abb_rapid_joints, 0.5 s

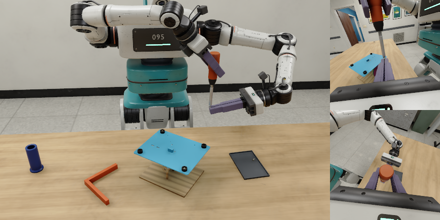R joints 117 6 -96 75 -38 62 139, 408 182 1106, -17 63 -76, 97 25 0, 37. L joints 72 75 -91 99 -13 63 -103, 411 179 954, -1 -98 -21, -100 1 0, 2. Torso joints 311. Base. Camera 1355 -82 1503, -86 8 -50, 9 100 0
T_ROB_R: MoveAbsJ [116.7,5.8,-95.6,75.4,-38.4,62.1,139.1], vmax, fine, tool0;
T_ROB_R: g_MoveTo 37.1;
T_ROB_L: MoveAbsJ [71.8,74.7,-91.0,98.7,-13.1,62.7,-103.5], vmax, fine, tool0;
T_ROB_L: g_MoveTo 1.9;
Set_torso [310.7];
Set_base [0.0,0.0,0.0];

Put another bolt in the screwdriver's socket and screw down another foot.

T_ROB_R: MoveAbsJ [116.7,5.8,-95.6,75.5,-38.4,62.0,139.1], vmax, fine, tool0;
T_ROB_R: g_MoveTo 27.8;
T_ROB_L: MoveAbsJ [70.4,74.7,-90.0,98.1,-9.9,64.0,-105.7], vmax, fine, tool0;
T_ROB_L: g_MoveTo 3.8;
